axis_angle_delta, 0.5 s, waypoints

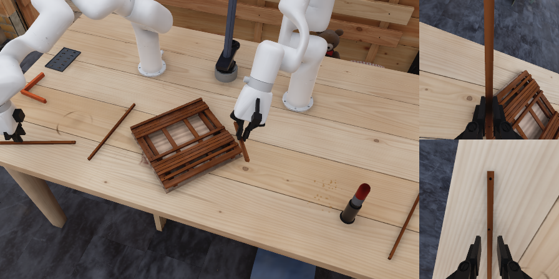R 613 -613 60, 0 0 -100, -94 -33 0, 26. L 465 197 209, 54 -12 -83, 22 -94 28, 10. Camera 1209 348 1122, -59 -21 -78, -32 95 -1

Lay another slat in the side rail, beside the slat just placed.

right position: 0.0 0.0 0.0
left position: -1.6 -9.5 -3.4; rotation: 0.49 0.40 -0.78 29.9; gripper: 0.0
